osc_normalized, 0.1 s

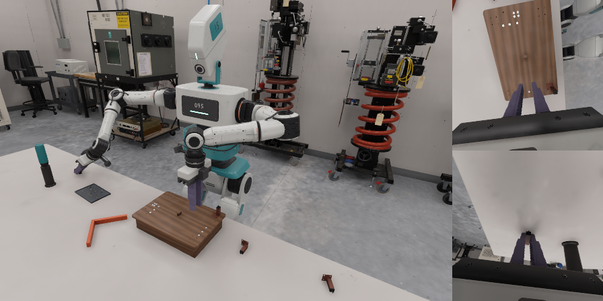R 405 -622 19, 14 -71 -69, 98 20 0, 12. L 460 199 148, 0 0 -100, -100 3 0, 23. Base. Camera 1057 635 687, -81 -43 -40, -49 87 4

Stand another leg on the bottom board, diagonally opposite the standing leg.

[0.007, 0.037, 0.052, 0.032, -0.001, 0.002, 1.00, 0.000, 0.000, 0.000, 0.000, 0.000, 0.000, 0.64, 0.000, 0.000, 0.000]
